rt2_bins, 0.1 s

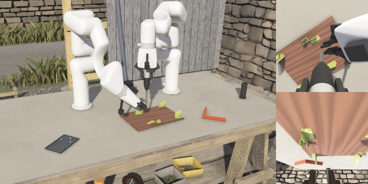R 431 -89 110, 1 75 -66, -100 1 0, 16. L 429 -59 280, 0 0 -100, -47 -88 0, 34. Camera 1772 -748 765, -84 40 -36, 43 91 1

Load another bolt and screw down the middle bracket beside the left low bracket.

0 128 125 128 128 128 128 209 128 128 128 128 128 128 198
